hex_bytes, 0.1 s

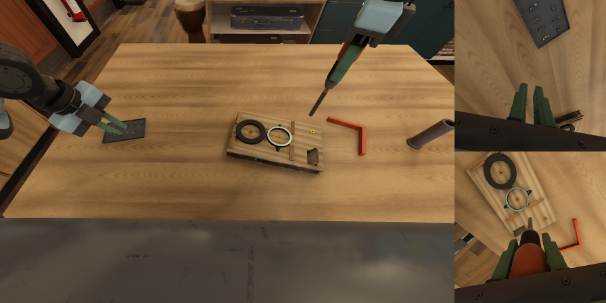R 245 207 332, 0 100 1, 52 0 86, 37. L -305 350 286, 23 95 21, 51 -30 81, 11. Base. Camera 488, 0 86 51, 100 0 0

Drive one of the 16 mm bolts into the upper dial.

800800800800800800FFF8D08258A689180A965E56800800800
